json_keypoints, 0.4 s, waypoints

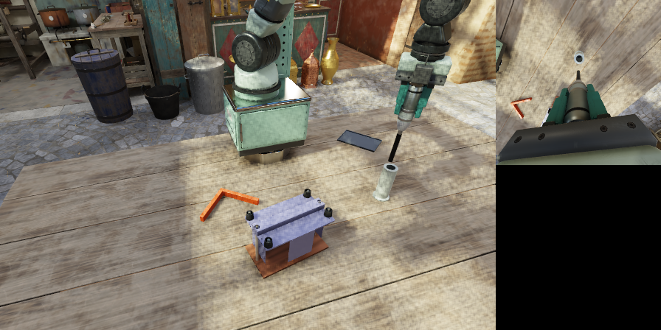R 380 232 310, 0 0 -100, 67 74 0, 33. Camera 873 -291 618, -77 20 -60, 27 96 -3
{"arm": {"points": [380.4, 232.8, 429.8, 362.6, 212.8, 309.9, 397.9, 252.1, 309.8]}}

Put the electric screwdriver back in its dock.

{"arm": {"points": [361.3, 263.3, 368.8, 348.6, 246.5, 248.7, 374.0, 281.1, 248.9]}}
